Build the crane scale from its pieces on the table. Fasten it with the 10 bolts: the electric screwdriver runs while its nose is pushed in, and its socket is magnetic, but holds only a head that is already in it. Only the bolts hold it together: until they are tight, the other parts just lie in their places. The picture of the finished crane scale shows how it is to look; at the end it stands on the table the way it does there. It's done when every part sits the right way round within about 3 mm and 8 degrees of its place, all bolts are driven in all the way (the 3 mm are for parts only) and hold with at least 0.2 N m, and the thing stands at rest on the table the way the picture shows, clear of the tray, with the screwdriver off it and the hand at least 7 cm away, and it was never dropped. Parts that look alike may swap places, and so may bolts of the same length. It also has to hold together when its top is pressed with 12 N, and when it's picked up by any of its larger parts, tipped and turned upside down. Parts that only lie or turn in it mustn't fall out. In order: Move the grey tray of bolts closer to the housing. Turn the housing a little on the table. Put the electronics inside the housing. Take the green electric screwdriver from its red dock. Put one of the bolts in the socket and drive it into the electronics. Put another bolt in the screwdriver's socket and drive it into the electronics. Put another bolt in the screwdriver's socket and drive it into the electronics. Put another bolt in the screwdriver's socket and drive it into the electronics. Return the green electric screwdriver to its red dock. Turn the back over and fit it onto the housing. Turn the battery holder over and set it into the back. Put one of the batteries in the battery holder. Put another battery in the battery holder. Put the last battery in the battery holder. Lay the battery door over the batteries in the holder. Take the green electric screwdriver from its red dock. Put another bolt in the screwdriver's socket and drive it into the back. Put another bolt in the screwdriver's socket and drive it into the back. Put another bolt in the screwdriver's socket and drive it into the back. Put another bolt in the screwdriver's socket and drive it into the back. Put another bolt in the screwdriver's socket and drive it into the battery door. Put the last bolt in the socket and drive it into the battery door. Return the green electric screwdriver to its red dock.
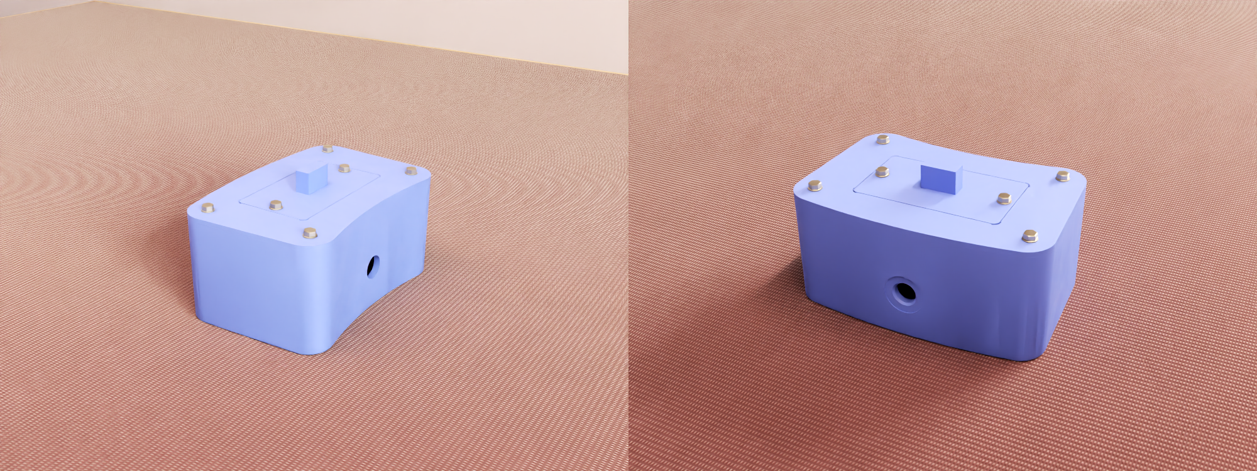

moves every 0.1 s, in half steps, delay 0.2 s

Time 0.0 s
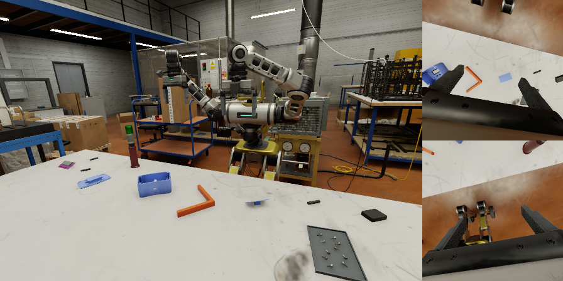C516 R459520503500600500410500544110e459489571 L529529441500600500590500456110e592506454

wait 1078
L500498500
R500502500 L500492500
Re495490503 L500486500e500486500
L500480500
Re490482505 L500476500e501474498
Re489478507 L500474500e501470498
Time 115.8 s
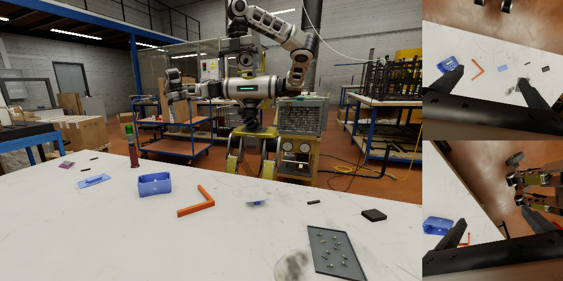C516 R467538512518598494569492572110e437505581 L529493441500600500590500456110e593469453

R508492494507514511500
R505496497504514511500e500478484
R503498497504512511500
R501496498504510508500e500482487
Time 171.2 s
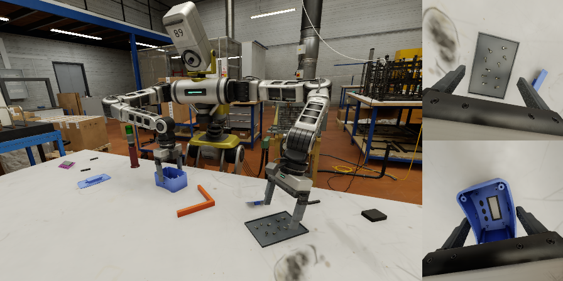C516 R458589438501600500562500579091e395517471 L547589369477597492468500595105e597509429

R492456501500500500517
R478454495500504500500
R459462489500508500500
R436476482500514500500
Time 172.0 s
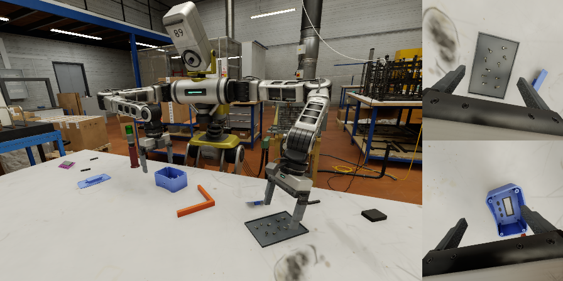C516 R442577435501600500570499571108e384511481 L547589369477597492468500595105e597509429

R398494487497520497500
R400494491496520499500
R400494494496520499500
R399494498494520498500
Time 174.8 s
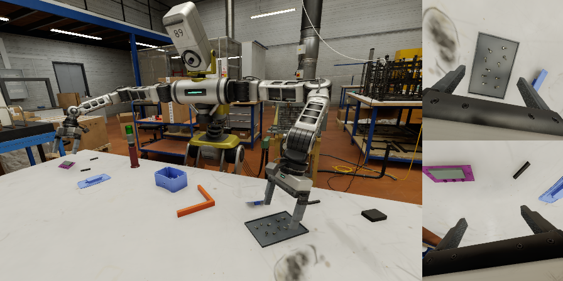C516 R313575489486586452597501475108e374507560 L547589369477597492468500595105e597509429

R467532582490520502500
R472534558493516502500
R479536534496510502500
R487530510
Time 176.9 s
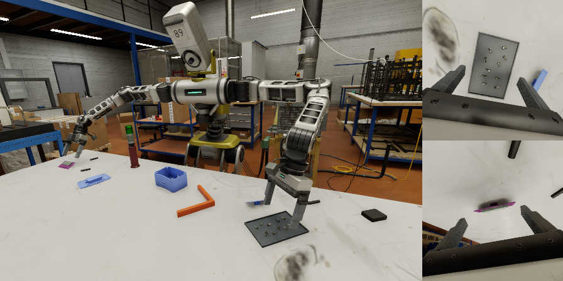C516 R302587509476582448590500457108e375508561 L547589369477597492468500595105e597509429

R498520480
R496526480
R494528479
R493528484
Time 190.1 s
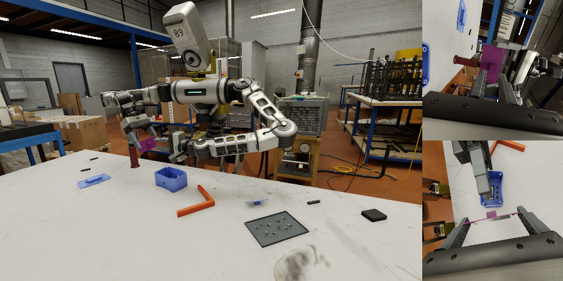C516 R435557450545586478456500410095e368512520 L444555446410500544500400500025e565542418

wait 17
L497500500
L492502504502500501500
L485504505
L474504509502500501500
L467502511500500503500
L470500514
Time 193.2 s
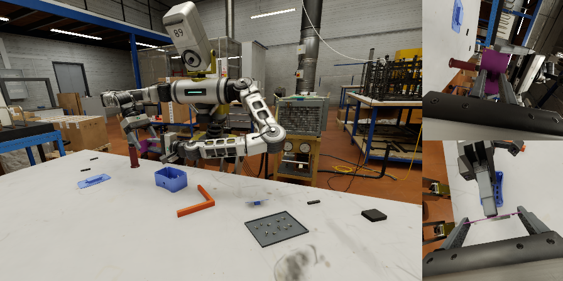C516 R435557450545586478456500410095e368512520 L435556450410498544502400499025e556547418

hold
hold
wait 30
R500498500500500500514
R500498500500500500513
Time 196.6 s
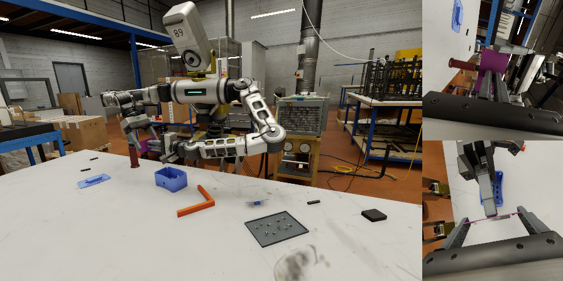C516 R435557450545587478456500410095e368512520 L435555450410498544502400499007e556547418

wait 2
R500502500
hold
R499498502
R493490505 L503498500
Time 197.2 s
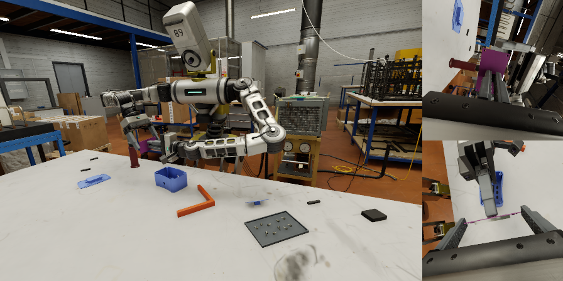C516 R435557450545587478456500410108e368512520 L435556450410498544501400499007e556547418

R487478510 L507498498
R476466516502504501500 L516500493498502499500
R467460527503508505500 L523504491497506495500
R455460543509514511500 L525510492491516489500
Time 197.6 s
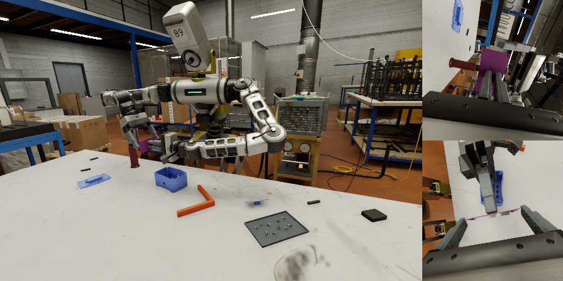C516 R433554451545587478456500410108e367510523 L436555449410498544501400499007e557546417

R445462558514520517460 L525514495483528483500
R438468570519524521460 L523518498477538475500
R437470577520526522460 L520522501473544470500
R435468579522528524488 L519524503472544468500
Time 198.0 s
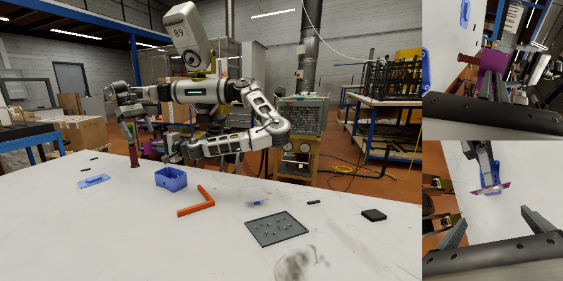C516 R423545461534592480445502416087e368505535 L442558448418511556493401509007e556532410

R434466581522530524500 L521522500471544470500
R433466582522530524500 L523522498468544473500
R435470579520528522500 L521520497465544476500
R447482568517522520500 L520520496463544482500
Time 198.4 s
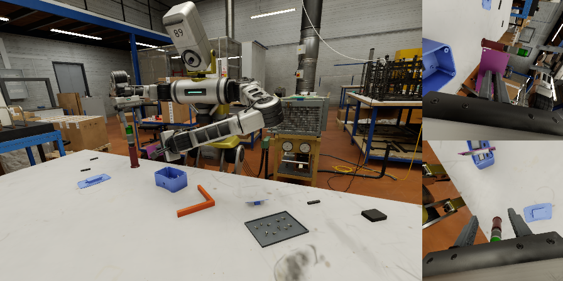C516 R409538478514598489428503430060e370503548 L446563448446540574478409534007e543516405

R462496551514516514500 L519520493462544486500
R477508530511510509500 L518522491461546490500
R491514513 L516520490460546492500
R499512504502502501500 L516518490460544492500
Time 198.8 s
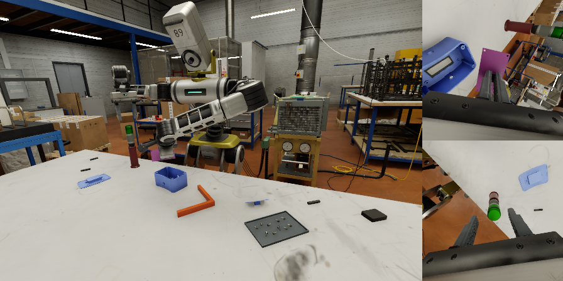C516 R399535491501600498419500442060e372504555 L451567447477566571484425564007e530505405

L518518489458542493500e449450517
R500502500 L516518487459544499500
L514516486461544506500
L512516486461544512500
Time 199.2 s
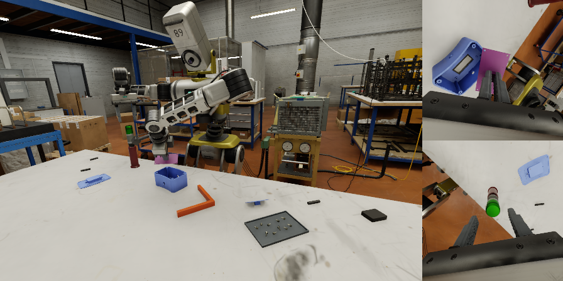C516 R399537492500600500418500443060e373504556 L454571444501586552506448586007e519496408

L509516487461544514500
L509514487461544514500
L508514488463542513500
L506518490468536512500
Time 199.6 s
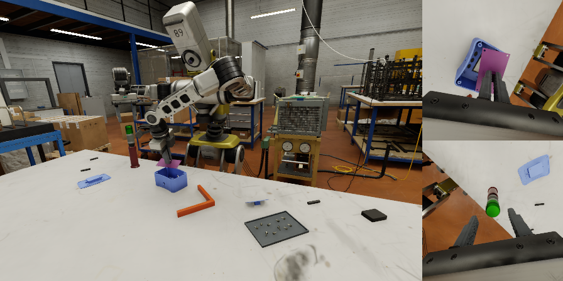C516 R399537492500600500418500443060e373504556 L457575441506597523538476589007e515488411

L505522491477528509500e483480514
L502522494486516504500
L500516497493508502500
L500508500499502502500
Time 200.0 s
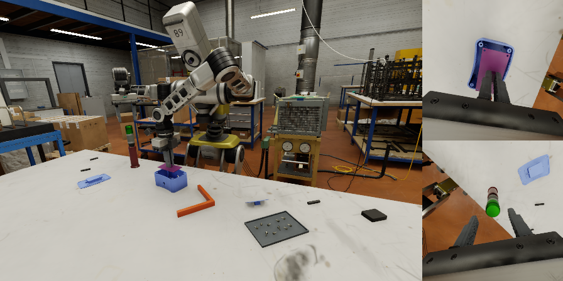C516 R399537492500600500418500443060e373504556 L458579439501600501560498580007e512484414

hold
hold
hold
hold
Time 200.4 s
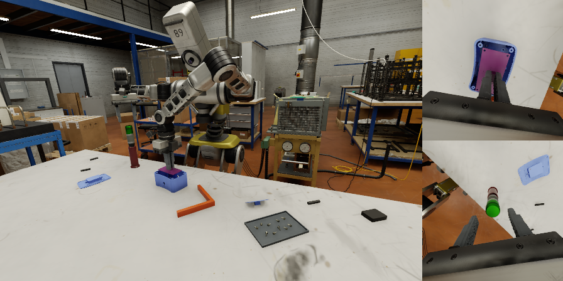C516 R399537492500600500418500443060e373504556 L458580439500600500561500579007e512484414

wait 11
L500504500
L500510500
L501520498
L501530498500502500500
L500538503
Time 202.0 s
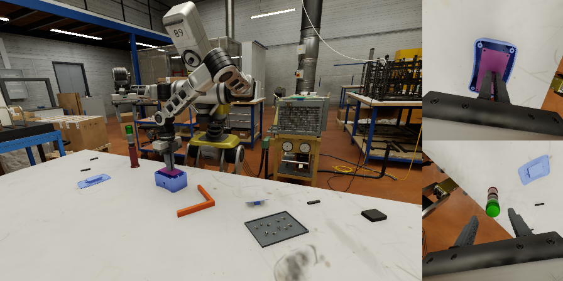C516 R399537492500600500418500443060e373504556 L458583438500600500561500579007e511485414

L499540504
L500538503
L498532499
L498522499
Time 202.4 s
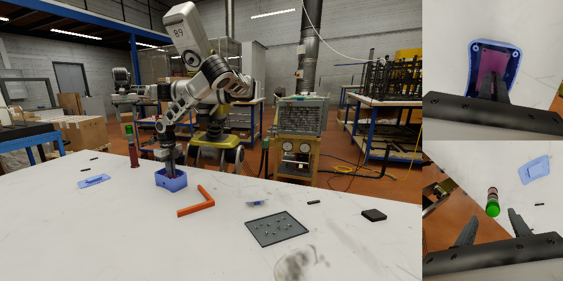C516 R399537492500600500418500443060e373504556 L458591439500600500562500578007e508491414

L498512499
L500506500
hold
hold
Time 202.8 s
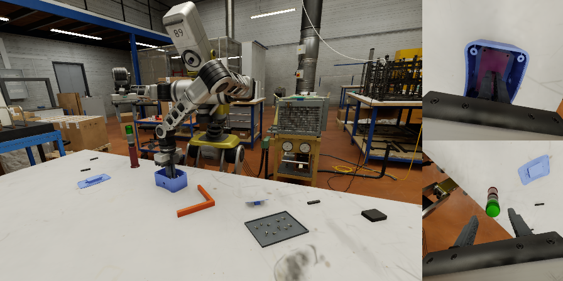C516 R399537492500600500418500443060e373504556 L458594439500600500562500578007e507493414

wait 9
L501500498
hold
L501502498
L498504499
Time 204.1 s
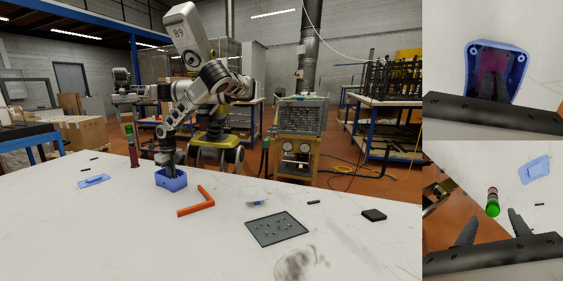C516 R399537492500600500418500443060e373504556 L458594439500600500562500578007e507493414

L498504499
L498506499
hold
L500500500500500500500
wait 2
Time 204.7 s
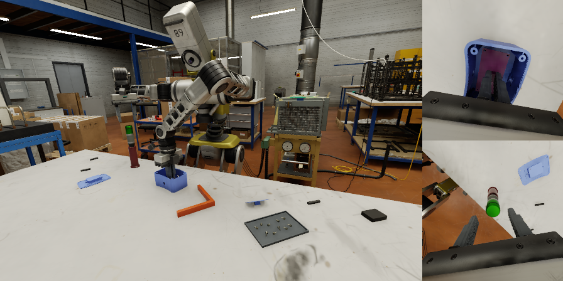C516 R399537492500600500418500443060e373504556 L458594438501600500562500578007e507493414

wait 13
L500504500
L500508500
hold
L500500500
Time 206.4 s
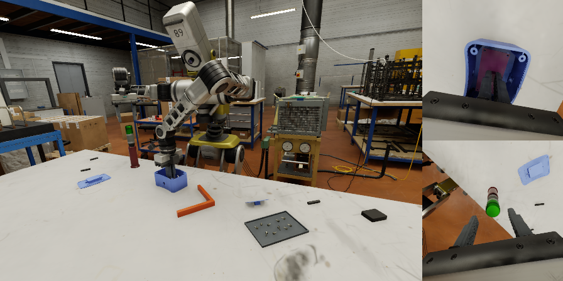C516 R399537492500600500418500443060e373504556 L458594438501600499562500578007e507493414

hold
hold
hold
hold
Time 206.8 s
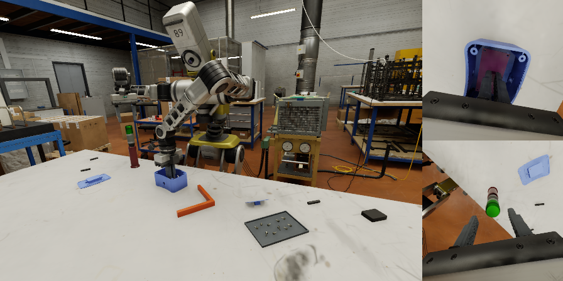C516 R399537492500600500418500443060e373504556 L458594438501600500562500578007e507493414

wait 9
L500498500
L500496500
hold
L500500500
L500504500
L500506500
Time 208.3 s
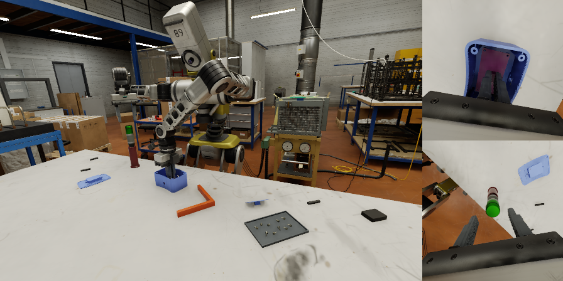C516 R399537492500600500418500443060e373504556 L458594438501600500562500578007e507493414

L500508500
L500508500
L500500500500500500500
L500500500502500501500
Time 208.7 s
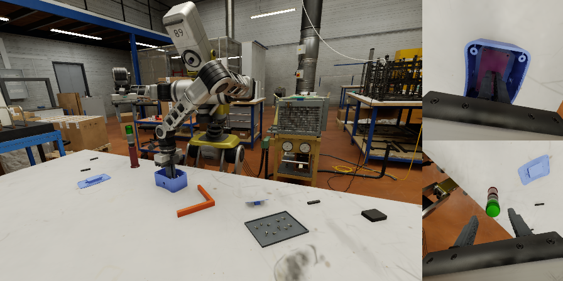C516 R399537492500600500418500443060e373504556 L458594438501600499562500579007e507493414

hold
hold
hold
hold
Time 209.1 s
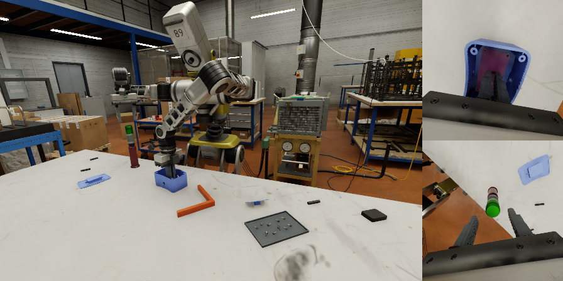C516 R399537492500600500418500443060e373504556 L458594438501600500562500579007e507493414

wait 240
L500502500
L500504500
hold
L500504500502500501500
hold
hold
hold
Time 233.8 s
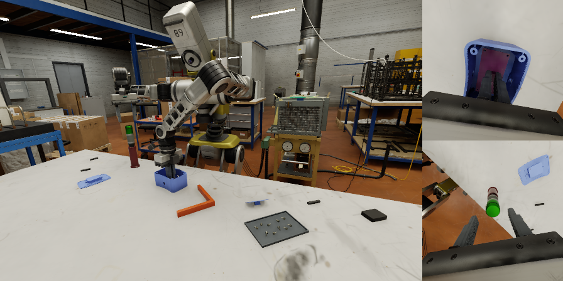C516 R399537492500600500418500443060e373504556 L458594438501600500562500579007e507493414

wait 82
L499500502
L499498502
hold
L500496500
L500498500502500501500
hold
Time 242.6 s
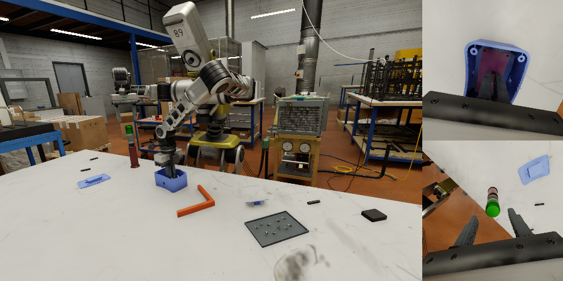C516 R399537492500600500418500443060e373504556 L458594439500600500562500579007e507493414

L500500500503500500500
hold
L500500500500500500500
L500500500
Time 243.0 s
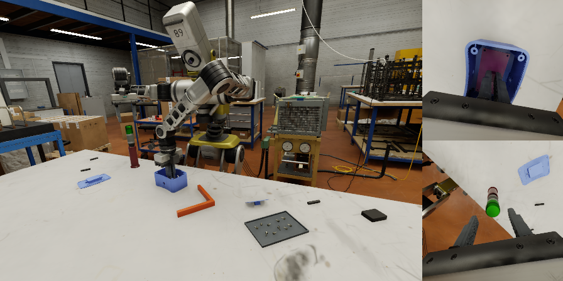C516 R399537492500600500418500443060e373504556 L458594439500600502562499579007e508494413

hold
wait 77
L500500500498500499500
L501500498
L501500498498500499500
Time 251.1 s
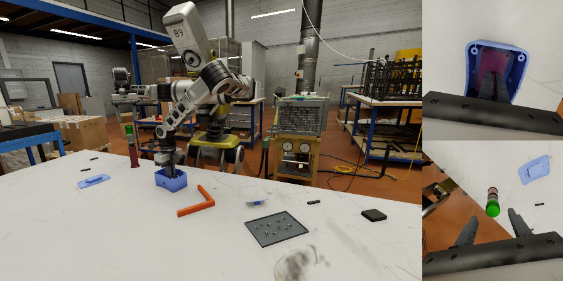C516 R399537492500600500418500443060e373504556 L458594439500600501562499578007e508493413

hold
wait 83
L499500502
hold
hold
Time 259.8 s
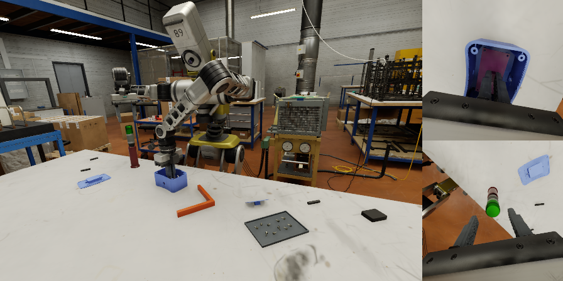C516 R399537492500600500418500443060e373504556 L458594438501600500562499578007e508493413

hold
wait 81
L498498499497500503500
L498498499495500509500
L500498500495500509500
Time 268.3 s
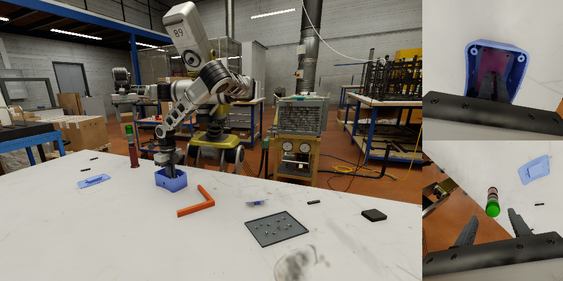C516 R399537492500600500418500443060e373504556 L458594439500600500562500579007e507493414

L500500500496500507500
hold
L502502501
L503502500
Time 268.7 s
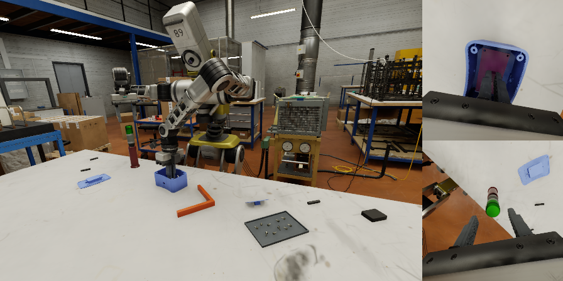C516 R399537492500600500418500443060e373504556 L458594438495600497562506578007e508492414

hold
L501500498
L501500498498500499500
L501500498498500496500
L500502500498500496500
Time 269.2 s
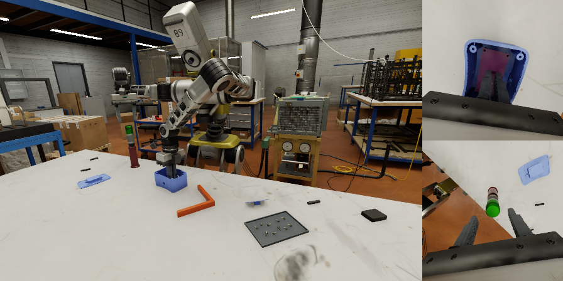C516 R399537492500600500418500443060e373504556 L458594438495600497562506578007e508492414

hold
hold
L502500501503500497500
L502502501504500495500
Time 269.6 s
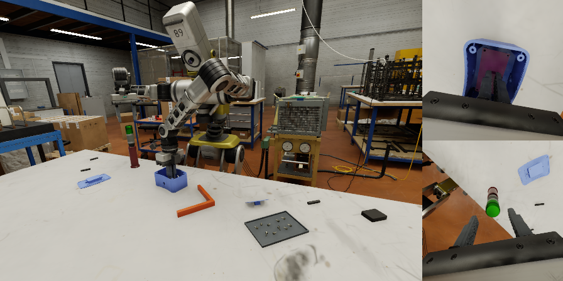C516 R399537492500600500418500443060e373504556 L458594438497600496562505578007e507492414

L500502500507500495500
L500502500505500497500
L498504499504500498500
L498506499
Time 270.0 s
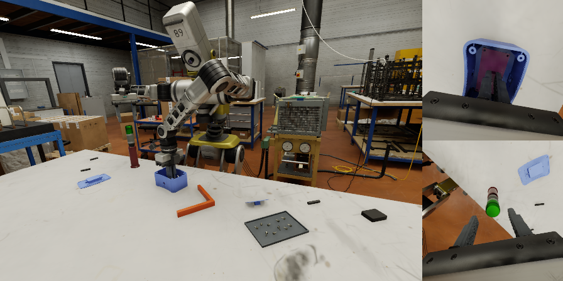C516 R399537492500600500418500443060e373504556 L458594438500600499562501578007e508493413

hold
hold
hold
hold
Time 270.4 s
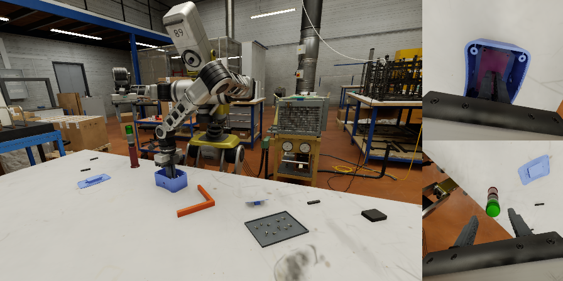C516 R399537492500600500418500443060e373504556 L458594438501600500562499578007e507494413

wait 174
L500504500
L500500500
L502498501500500500514
L502498501500500500505
hold
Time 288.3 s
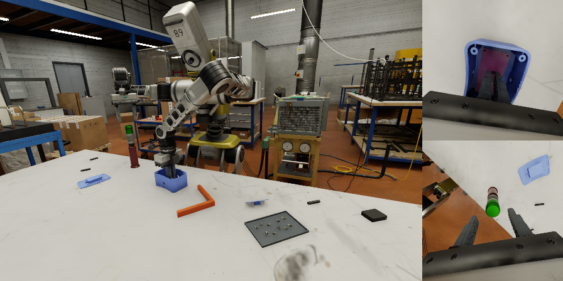C516 R399537492500600500418500443060e373504556 L458594438501600500562499578012e508493413

hold
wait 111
L500500500500500500488
hold
hold
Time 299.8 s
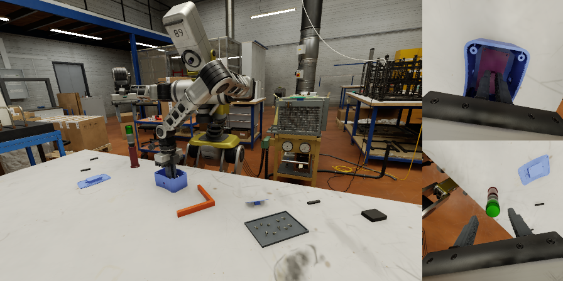C516 R399537492500600500418500443060e373504556 L458594438501600500562499578011e508493413

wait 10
L497500500
hold
hold
hold
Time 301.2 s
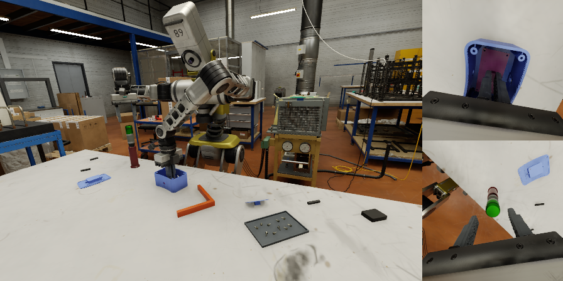C516 R399537492500600500418500443060e373504556 L458594439501600500562499578007e508493413

hold
L499500502500500503500
hold
L500502500503500503500
hold
L500502500502500501500
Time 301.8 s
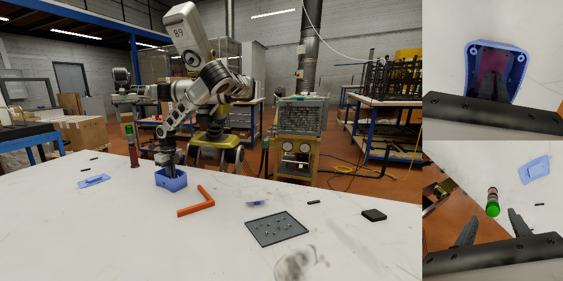C516 R399537492500600500418500443060e373504556 L458594439500600500562500578007e508494413

hold
L500502500
hold
hold
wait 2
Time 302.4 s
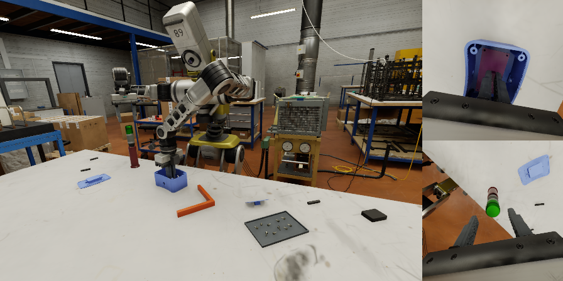C516 R399537492500600500418500443060e373504556 L458595439499600502562499578007e509494413

hold
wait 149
L500502500500500500515
L500502500500500500511
hold
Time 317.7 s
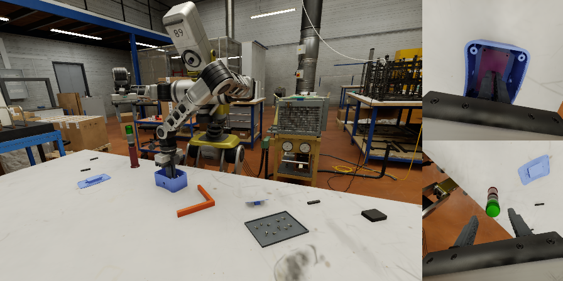C516 R399537492500600500418500443060e373504556 L458595439499600502562499578009e509494413

hold
hold
hold
hold
hold
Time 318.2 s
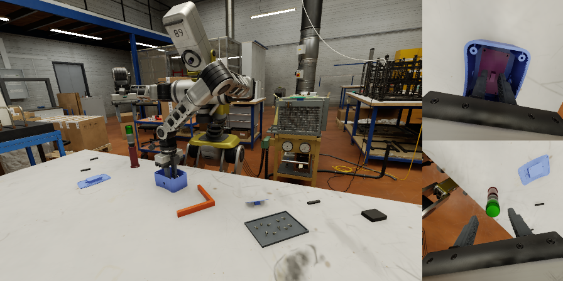C516 R399537492500600500418500443060e373504556 L458595439499600502562499578018e509494413

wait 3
L500494500
L500484500
L498468499
L500452497
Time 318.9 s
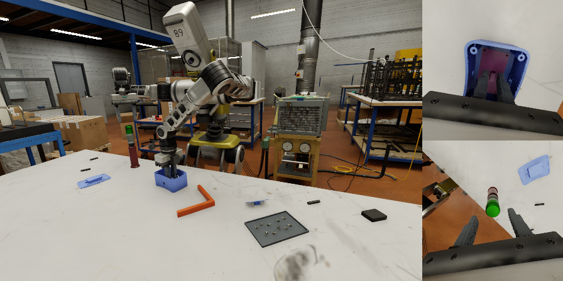C516 R399537492500600500418500443060e373504556 L458593439499600502562500578018e509493413

L504444495
L506444492500502500500
L522454480500506500500e535466496
L538468467500510500492
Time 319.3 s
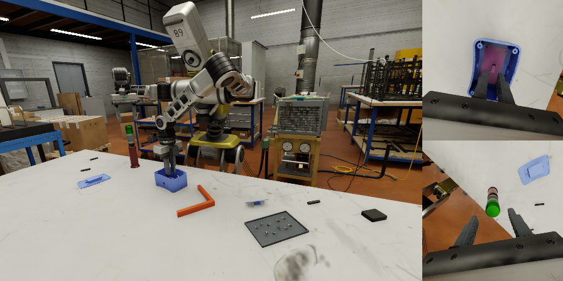C516 R399537492500600500418500443060e373504556 L459582438498600502562500578018e514486412

L556486450500514500500
L567498434498518499500
L572506425498520499500
L573510426498520499500e592524484
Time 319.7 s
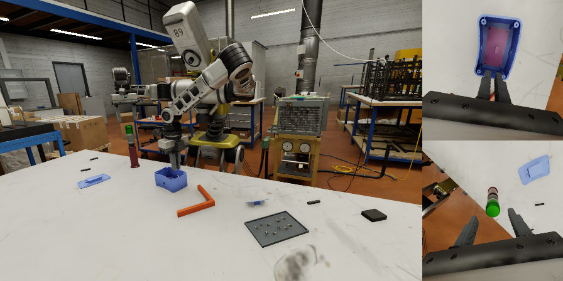C516 R399538492500600500418500443060e373504556 L469578427498600501570500572009e528483409

L572510427500518500500e598538486
L574510429501518498500e597542494
L573510426498520499500e589538500
L575512424498520499500e584540506
